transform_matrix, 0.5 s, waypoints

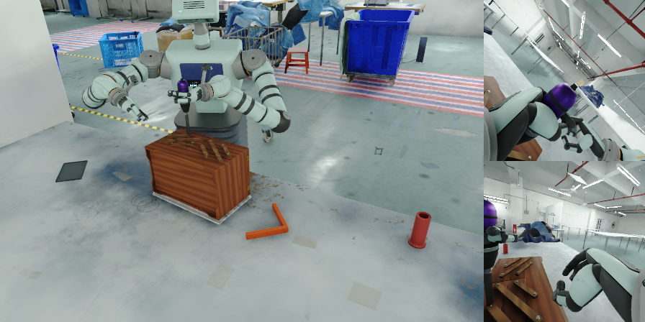R 612 -75 285, -1 70 -72, 92 28 26, 5, tips 15 27 90, 15 52 91, 6 36 62. L 556 -10 354, 26 -96 8, -96 -26 5, 0, tips 11 -38 97, 17 -26 97, 5 -37 69. Base. Camera 1683 390 750, -86 -13 -49, -13 99 -4
right matrix: -0.382 0.924 -0.008 0.612 0.661 0.279 0.696 -0.075 0.645 0.261 -0.718 0.285; gripper: 0.005; thumb: 0.015 0.027 0.090; index: 0.015 0.052 0.091; middle: 0.006 0.036 0.062
left matrix: 0.026 -0.965 0.262 0.556 0.095 -0.258 -0.961 -0.010 0.995 0.049 0.085 0.354; gripper: 0.000; thumb: 0.011 -0.038 0.097; index: 0.017 -0.026 0.097; middle: 0.005 -0.037 0.069
base: 0.000 0.000 0.000

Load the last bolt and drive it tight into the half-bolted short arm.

right matrix: -0.382 0.924 -0.008 0.613 0.662 0.279 0.696 -0.075 0.645 0.260 -0.718 0.285; gripper: 0.004; thumb: 0.015 0.027 0.091; index: 0.015 0.051 0.092; middle: 0.005 0.037 0.062
left matrix: 0.025 -0.965 0.260 0.556 0.103 -0.256 -0.961 -0.010 0.994 0.051 0.093 0.353; thumb: 0.025 -0.052 0.090; index: 0.021 -0.009 0.083; middle: 0.005 -0.036 0.062
base: 0.000 -0.001 0.001
